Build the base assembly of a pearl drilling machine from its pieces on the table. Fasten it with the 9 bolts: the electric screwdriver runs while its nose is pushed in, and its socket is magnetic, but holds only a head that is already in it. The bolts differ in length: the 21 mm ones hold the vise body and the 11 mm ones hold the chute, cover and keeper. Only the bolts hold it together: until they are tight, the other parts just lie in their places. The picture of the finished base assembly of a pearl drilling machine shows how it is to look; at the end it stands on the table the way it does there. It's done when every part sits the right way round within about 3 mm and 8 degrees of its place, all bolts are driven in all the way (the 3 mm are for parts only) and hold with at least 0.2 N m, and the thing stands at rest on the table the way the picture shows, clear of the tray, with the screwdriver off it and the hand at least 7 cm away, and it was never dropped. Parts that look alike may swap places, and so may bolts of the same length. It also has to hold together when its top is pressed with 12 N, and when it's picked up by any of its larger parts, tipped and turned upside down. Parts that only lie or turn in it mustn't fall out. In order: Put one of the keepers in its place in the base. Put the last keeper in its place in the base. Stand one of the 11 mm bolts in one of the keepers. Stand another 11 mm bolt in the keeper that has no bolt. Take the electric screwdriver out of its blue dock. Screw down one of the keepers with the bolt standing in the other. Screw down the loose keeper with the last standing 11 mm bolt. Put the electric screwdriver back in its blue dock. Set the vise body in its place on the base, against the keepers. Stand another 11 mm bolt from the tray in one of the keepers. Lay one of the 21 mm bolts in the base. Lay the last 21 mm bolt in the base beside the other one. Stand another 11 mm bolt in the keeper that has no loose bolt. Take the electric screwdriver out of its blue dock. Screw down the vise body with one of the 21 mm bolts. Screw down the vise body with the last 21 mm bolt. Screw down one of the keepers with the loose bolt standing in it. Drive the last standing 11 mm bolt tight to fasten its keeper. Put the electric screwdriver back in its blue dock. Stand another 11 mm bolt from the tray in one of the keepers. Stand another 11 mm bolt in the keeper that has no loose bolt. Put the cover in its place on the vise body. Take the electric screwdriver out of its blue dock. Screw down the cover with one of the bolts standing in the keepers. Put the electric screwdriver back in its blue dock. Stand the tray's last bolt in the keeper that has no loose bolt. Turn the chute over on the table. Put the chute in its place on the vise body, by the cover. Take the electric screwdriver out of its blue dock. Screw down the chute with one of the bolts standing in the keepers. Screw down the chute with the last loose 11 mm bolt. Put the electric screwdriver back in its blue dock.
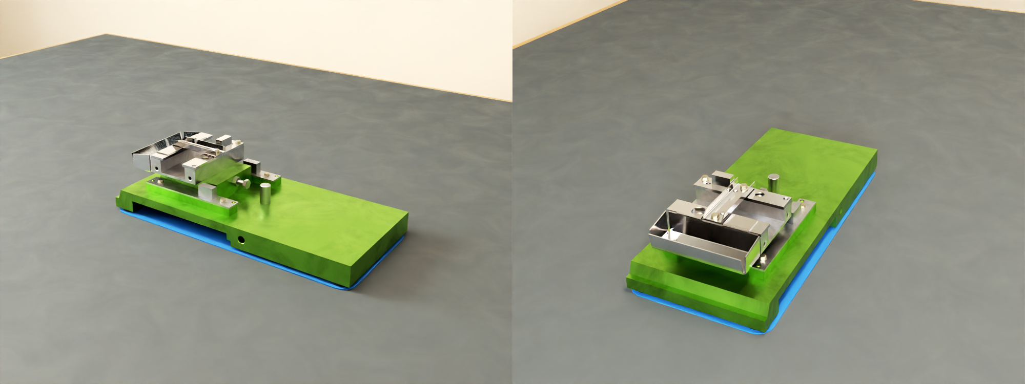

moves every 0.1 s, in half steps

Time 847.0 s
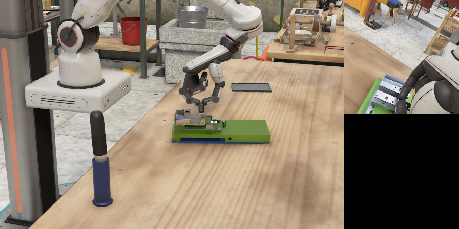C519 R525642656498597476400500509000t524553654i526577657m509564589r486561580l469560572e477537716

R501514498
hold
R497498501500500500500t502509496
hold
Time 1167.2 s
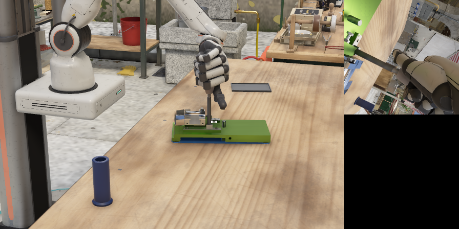C519 R515619634430523432570499428000t594635613i531552594m508551580r483550577l460558588e463527718

R498494499
R498482499
R499474497
R502468496
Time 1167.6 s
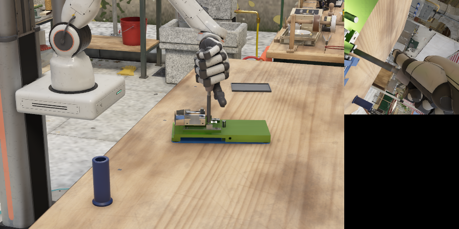C519 R515616633430522432570500428000t594635613i531552594m508550580r483550577l460558588e461526718

R501476498
R498488499
R498496499
hold
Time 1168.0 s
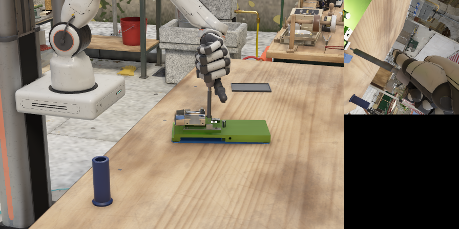C519 R516613633430521432570500428000t594635613i531552594m508550580r483550577l460558588e460526718

hold
hold
hold
hold
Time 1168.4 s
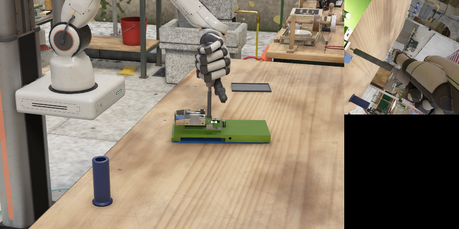C519 R516613633430521432570500428000t594635613i531552594m508550580r483550577l460558588e460526718

hold
hold
hold
hold
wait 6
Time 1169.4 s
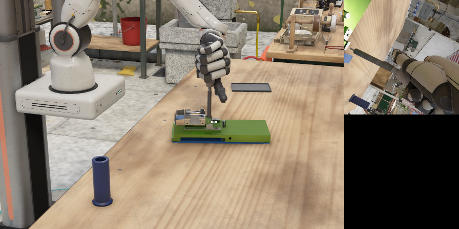C519 R516613633430521432570500428000t594635613i531552594m508550580r483550577l460558588e460526718

hold
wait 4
R496490500503502499500
R493470501505508498500
R488454503510516496500
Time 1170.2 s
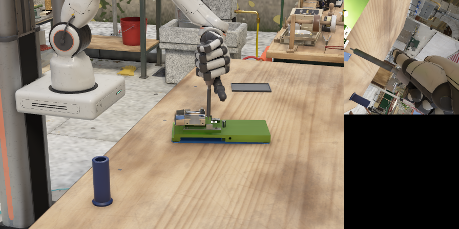C519 R515610633428522434568501426000t594635613i531552594m508550580r483550577l460558588e459525718

R484462506516524494500
R481476509519528495500
R481488509519530495500
R476494510518532493500
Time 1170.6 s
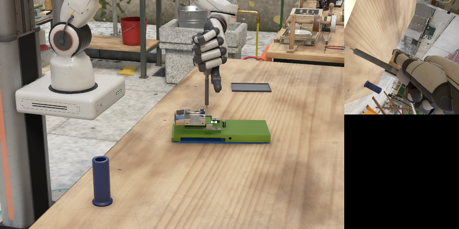C519 R511605636418532453552509415000t594635613i531552594m508550580r483550577l460558588e458525717

R474502511518534493500
R473508513518532493500
R477518514518530493500
R480524516514526493500
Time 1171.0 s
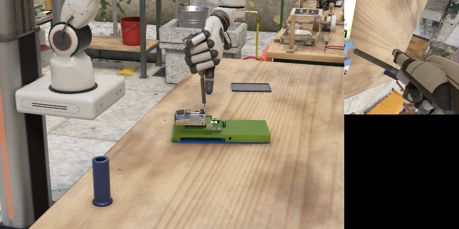C519 R505608640411541478531519407000t594635613i531552594m508550580r483550577l460558588e461526714

R487526510509516495500
R491522505
R497510503
hold
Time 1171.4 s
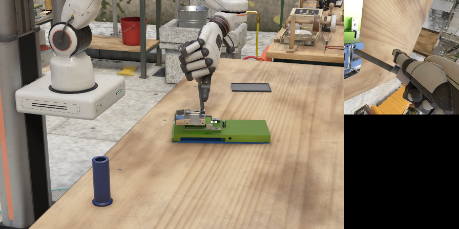C519 R503613642411543486525523406000t594635613i531552594m508550580r483550577l460558588e462528712

hold
hold
hold
hold
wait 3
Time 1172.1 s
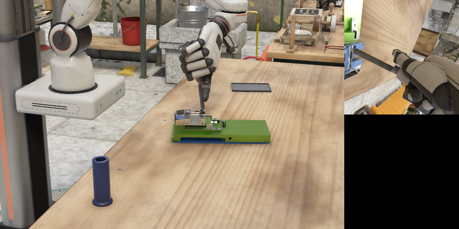C519 R503613642411543486525522406000t594635613i531552594m508550580r483550577l460558588e462528712

hold
R498498499499500497500
hold
hold
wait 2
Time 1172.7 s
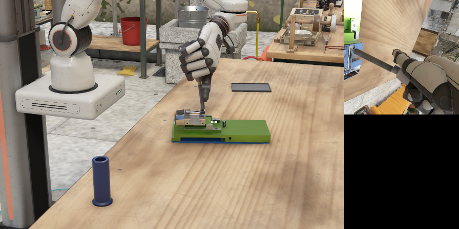C519 R503613642411543486525522406000t594635613i531552594m508550580r483550577l460558588e462528712

hold
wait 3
R499498502
R499500502
R499502502
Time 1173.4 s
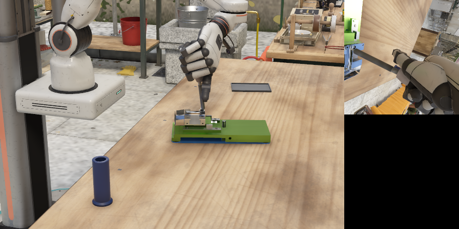C519 R503614642411543486525522406000t594635613i531552594m508550580r483550577l460558588e462528712

R500502500
R500502500
R498502499
R497502501
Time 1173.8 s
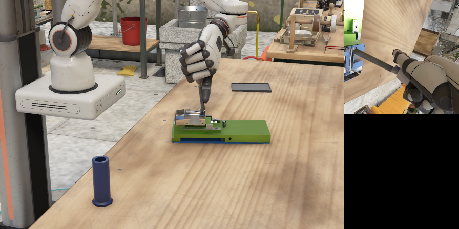C519 R503615642411543486525522406000t594635613i531552594m508550580r483550577l460558588e463528712

R497502501
R498502499
R498504499
R498498499
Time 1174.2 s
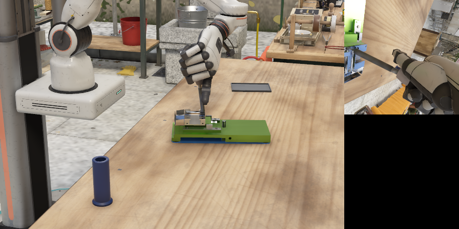C519 R503616642411543486525522406000t594635613i531552594m508550580r483550577l460558588e463528712

hold
hold
hold
hold
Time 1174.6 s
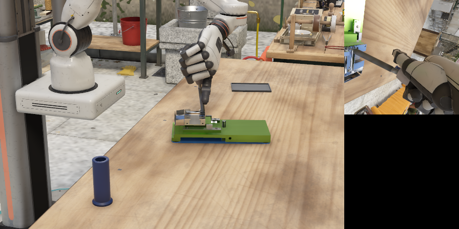C519 R503615642411543486525522406000t594635613i531552594m508550580r483550577l460558588e463528712

hold
hold
hold
hold
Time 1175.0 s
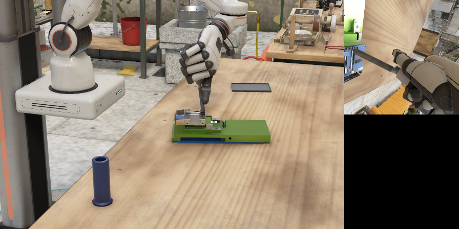C519 R503615642411543486525522406000t594635613i531552594m508550580r483550577l460558588e463528712

hold
hold
hold
hold
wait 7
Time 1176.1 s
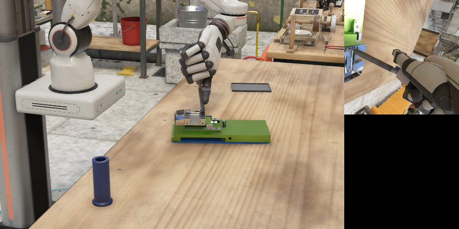C519 R503615642411543486526522406000t594635613i531552594m508550580r483550577l460558588e463528712

hold
hold
R496498498
hold
R496498498i500500496
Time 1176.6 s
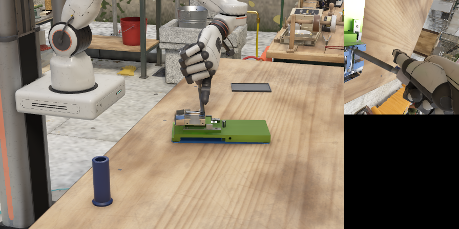C519 R503615642411543486525522406000t594635613i531552594m508550580r483550577l460558588e463528712

R496498498
R496500498
hold
R498498499
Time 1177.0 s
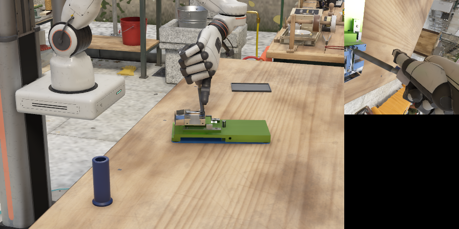C519 R503616642411543486526522406000t594635613i531551594m508550580r483550577l460558588e463528712

R499496502497502501500
R503494508492502503500
R507494514486500507500
R509494519484500508500
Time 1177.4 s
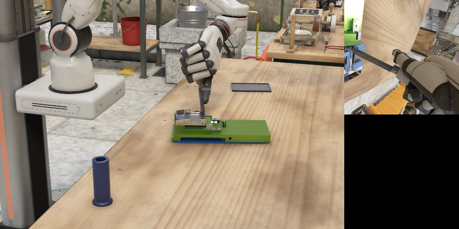C519 R504615643410540484525518405000t594635613i531551594m508550580r483550577l460558588e465529713

R509494519484502508500
R509496519485502509500
R509496519485500511500
R511496520483500510500
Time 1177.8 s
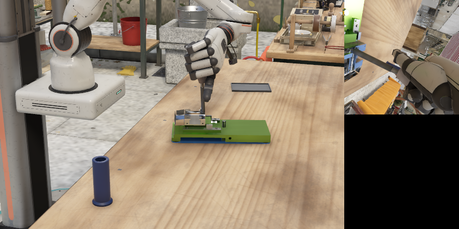C519 R506614647407532480524509403000t594635613i531551594m508550580r483550577l460558588e470532714

R510496517486502507500l500500498
R504496510491502505500
Rr500501497
hold
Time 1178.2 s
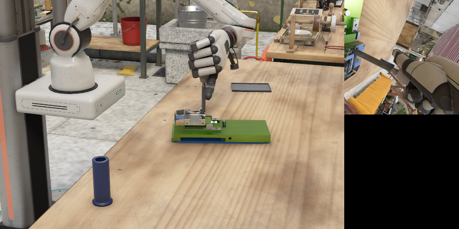C519 R508613650406526478524503403000t594635613i531551594m508550580r483549577l460557588e473534715

R498500499
hold
hold
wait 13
R497502501
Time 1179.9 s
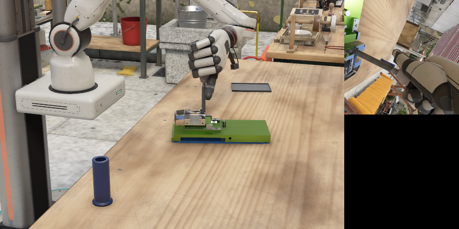C519 R508613650406527478523503403000t594635613i531551594m508550580r484549576l460557588e473534715

R497504501
hold
R498502499
R498502499
hold
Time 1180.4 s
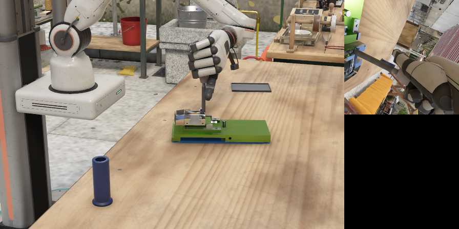C519 R508613650406527478523503403000t594635613i531551594m508550580r484549576l460557588e473535715

R498504499
hold
hold
hold
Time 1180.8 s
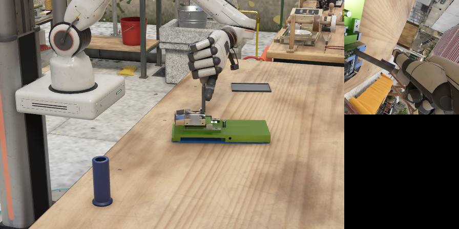C519 R508613649406527478524503403000t594635613i531551594m508550580r484549576l460557588e473535715

hold
R499504502
hold
hold
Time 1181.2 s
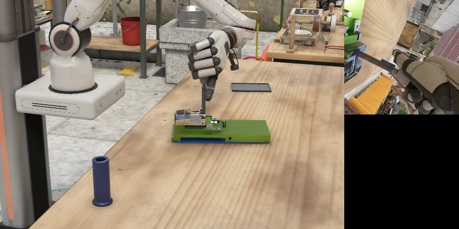C519 R508614650406527478523503403000t594635613i531551594m508550580r484549576l460557588e473535715

R498502499
hold
R498504499
Ri500501496
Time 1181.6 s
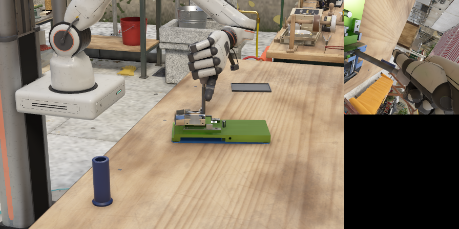C519 R508614649406527478523503403000t594635613i531551594m508550580r484549576l460557588e473535715

hold
hold
hold
hold
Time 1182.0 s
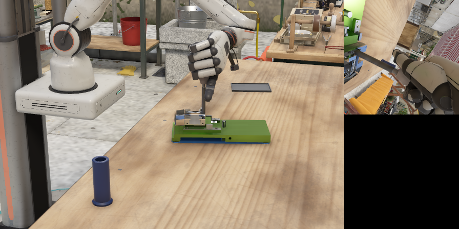C519 R508614649406527478523503403000t594635613i531551594m508550580r484549576l460557588e473535715

R500504500
hold
hold
R497502501
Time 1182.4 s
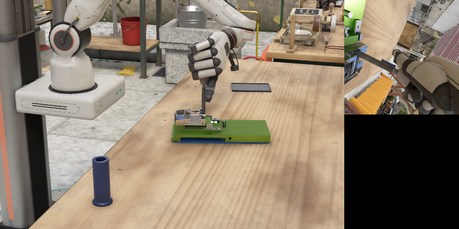C519 R508614649406527478523503403000t594635613i531551594m508550580r484549576l460557588e473535715

hold
hold
R498504499
hold
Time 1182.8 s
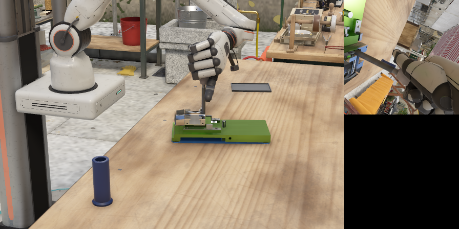C519 R508614650406527478523503403000t594635613i531551594m508550580r484549576l460557588e473535715

hold
hold
hold
R500504500
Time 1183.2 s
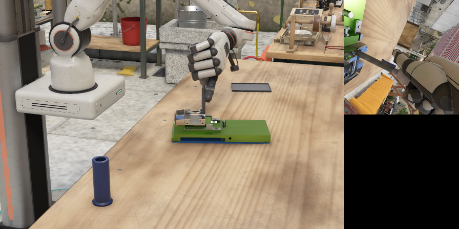C519 R508615649406527478523503403000t594635613i531551594m508550580r484549576l460557588e473535715

hold
hold
hold
R497502501
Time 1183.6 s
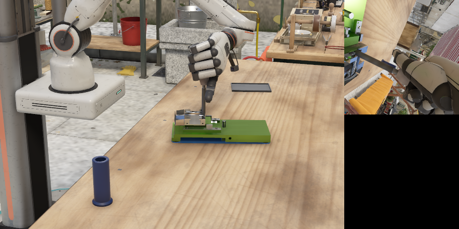C519 R508615649406527478524503403000t594635613i531551594m508550580r484549576l460557588e473535715

hold
hold
hold
hold
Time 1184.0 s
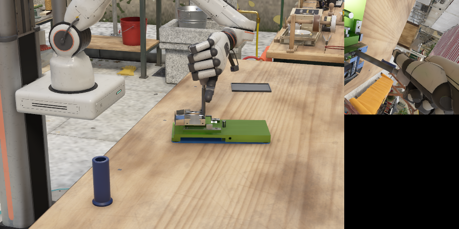C519 R508615649406527478523503403000t593635613i531551594m508550580r484549576l460557588e473535715

hold
R498496499
R500486500
R500478500
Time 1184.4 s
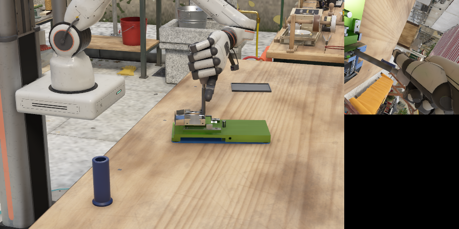C519 R508614649406527478523503403000t593635613i531551594m508550580r484549576l460557588e473535715

R500474500
R498478499
R498488499
hold
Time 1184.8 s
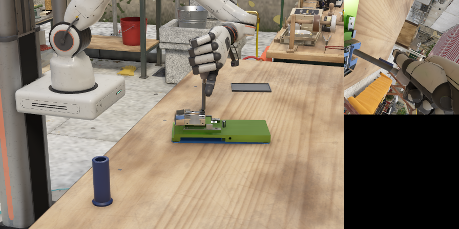C519 R508610649406526478523503403000t593635613i531551594m508550580r484549576l460557588e472534716

hold
hold
R497496501501500498500
hold
hold
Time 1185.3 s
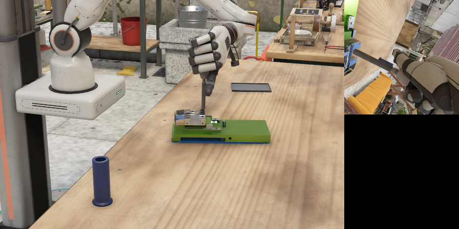C519 R508610649406526478523503403000t593635613i531551594m508550580r484549576l460557588e472534716

hold
hold
hold
hold
hold
hold
hold
R498498499
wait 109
R499490493
R496472472
R491458449
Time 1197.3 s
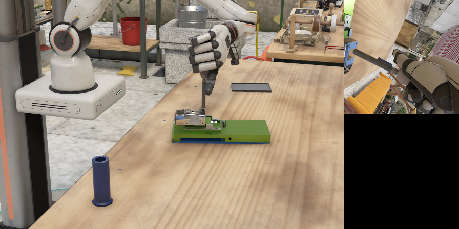C519 R508608648406526478523503403000t593635613i531551594m508550580r484549576l460557588e471533715

R485460427
R483468412501500498500
R479474405
R476480407
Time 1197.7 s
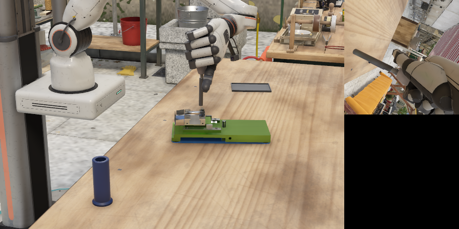C519 R504600629406526480522504403000t593635613i531551594m508550580r484549576l460557588e468533708

R473484409
R472490408
R468492406
R463492408
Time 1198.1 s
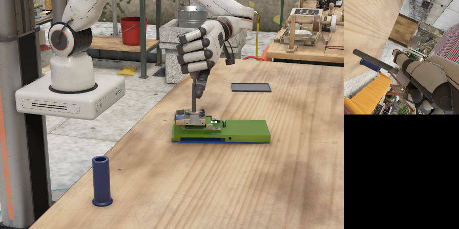C519 R498598609406526480522504402000t593635613i531551594m508550580r484549576l460557588e467534700

R456492408499498497500
R453494411
R451494416
R448494417
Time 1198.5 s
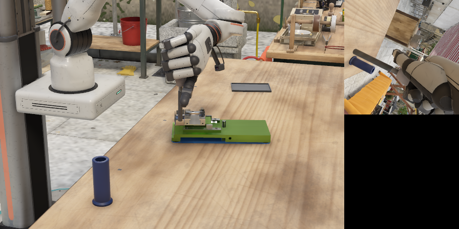C519 R488597589405526481521504402000t593635613i531551594m508550580r484549576l460557588e464536693

R445496418
R444500422
R443498424
R440496427
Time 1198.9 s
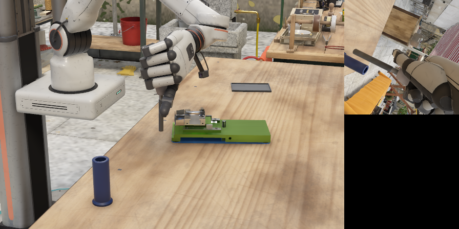C519 R476597571405526481521504402000t593635613i531551594m508550580r484549576l460557588e460538685

R435498432499498497500
R431500432
R430498434
R431498438
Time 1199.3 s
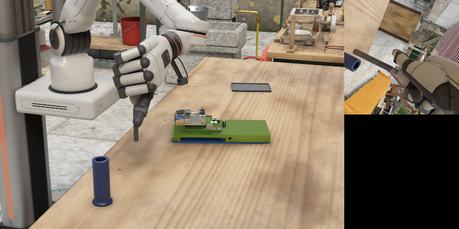C519 R461597556405526481521504402000t593635613i531551594m508550580r484549576l460557588e455539679

R435500444
R441506454
R456508466
R474508480
